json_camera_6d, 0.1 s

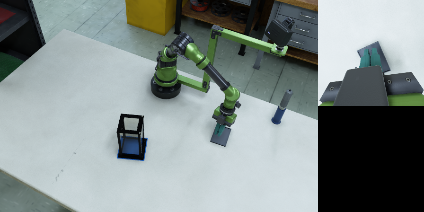R 282 125 1547, -17 80 57, -80 -46 40, 6. Camera 1326, 1 -65 -76
{"arm": {"position": [0.282, 0.125, 1.547], "rotation": [-0.580, 0.387, -0.717, -0.796, -0.457, 0.397], "gripper": 0.006}}

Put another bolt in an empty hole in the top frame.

{"arm": {"position": [0.264, 0.103, 1.508], "rotation": [-0.525, 0.454, -0.720, -0.845, -0.382, 0.375], "gripper": 0.007}}
